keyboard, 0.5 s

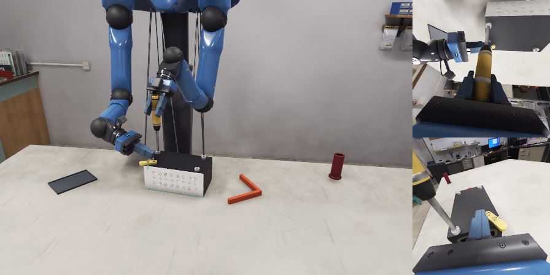R -193 488 984, 88 31 -36, -38 0 -93, 0. L -184 344 1026, -29 78 -56, 89 1 -45, 34. Base. Camera 609, 1 39 92, 100 -1 0

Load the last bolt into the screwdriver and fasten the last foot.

R> w1 z2 L> d1 x10
